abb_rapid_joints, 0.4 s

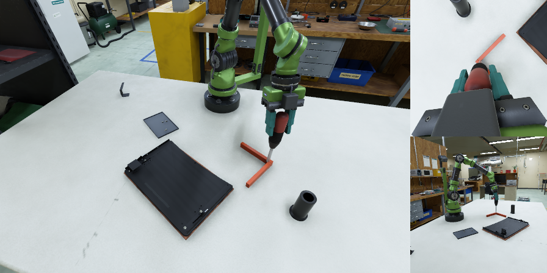R joints -7 9 -17 113 -14 51 -2, 400 -66 165, 23 -8 -97, -34 -94 0, 41. Camera 678 -441 542, -65 33 -69, 47 88 -2
MoveAbsJ [-7.5,9.4,-16.6,113.1,-13.8,51.3,-2.0], vmax, fine, tool0;
g_MoveTo 40.9;

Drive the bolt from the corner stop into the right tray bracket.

MoveAbsJ [-7.5,7.7,-16.6,111.0,-15.3,55.6,-3.2], vmax, fine, tool0;
g_MoveTo 30.9;
